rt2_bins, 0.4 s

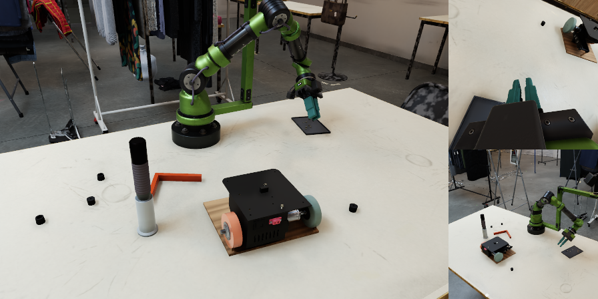R 180 362 89, 75 -27 -60, 5 -89 46, 12. Camera 999 -427 557, -77 42 -49, 47 88 2

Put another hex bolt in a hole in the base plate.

0 85 162 115 196 108 90 223
